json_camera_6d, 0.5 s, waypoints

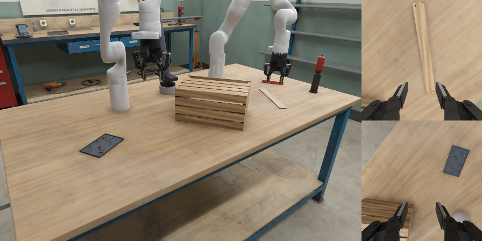R -104 -168 961, 0 90 45, -99 -7 15, 56. L 498 -216 1371, -1 90 44, 100 4 -6, 56. Camera 534, 0 -90 -44
{"right": {"position": [-0.104, -0.168, 0.961], "rotation": [-0.172, 0.440, -0.882, -0.985, -0.074, 0.155], "gripper": 0.056}, "left": {"position": [0.498, -0.216, 1.371], "rotation": [0.071, -0.443, 0.894, 0.997, 0.040, -0.059], "gripper": 0.056}}

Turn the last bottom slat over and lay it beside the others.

{"right": {"position": [-0.104, -0.168, 0.961], "rotation": [-0.171, 0.440, -0.881, -0.985, -0.075, 0.154], "gripper": 0.056}, "left": {"position": [0.530, -0.180, 1.410], "rotation": [-0.095, -0.443, 0.892, 0.995, -0.037, 0.087], "gripper": 0.056}}
